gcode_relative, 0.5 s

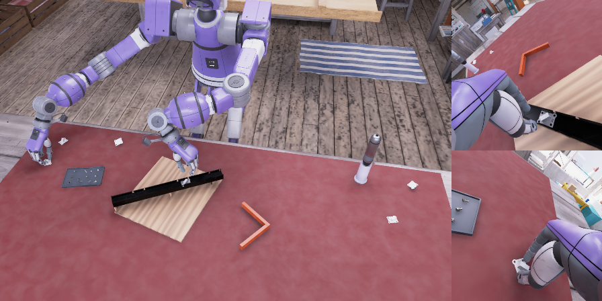R 540 -583 16, 0 0 -100, 98 -21 0, 9, tips 15 30 124, 15 64 125, 7 43 74, -10 40 66. L 562 21 97, 0 0 -100, -24 -97 0, 9, tips 15 -30 125, 15 -64 126, 7 -44 74, -10 -40 66. Base. Camera 1419 339 1082, -70 -14 -70, -19 98 -1

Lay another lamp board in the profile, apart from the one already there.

T1 G91 G1 X0.0 Y0.0 Z0.0 A0.0 B0.0 C0.0 S0.0
T1 M100 (thumb) 0.1 6.6 0.0
T1 M100 (index) 1.1 -7.7 0.1
T2 G91 G1 X0.0 Y0.0 Z0.0 A0.0 B0.0 C0.0 S8.8
